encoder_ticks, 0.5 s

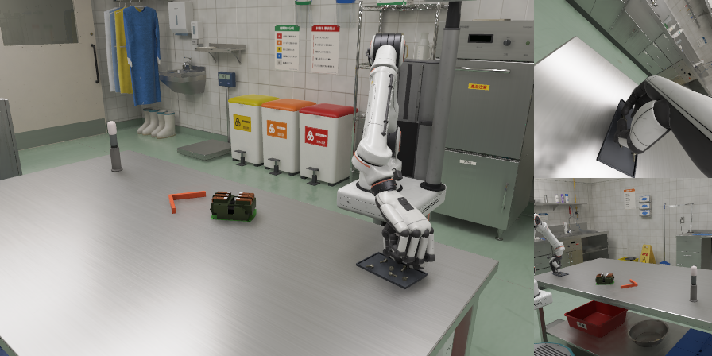R joints -23 19 113 -115 -38 85, 544 320 9, 14 -2 -99, 17 99 0, 1, tips 24 50 155, 26 84 157, 9 61 105, -14 57 94, -30 56 85. Torso joints 367. Base. Camera 1534 721 598, -72 -62 -33, -65 76 -1
1785,2268,3331,745,1620,3018,1,24,50,155,26,84,157,9,61,105,-14,57,94,-30,56,85,367,0,0,2048

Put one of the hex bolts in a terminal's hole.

1781,2272,3327,743,1623,3021,1,24,49,155,26,84,157,8,62,105,-14,57,93,-30,56,85,367,0,0,2048
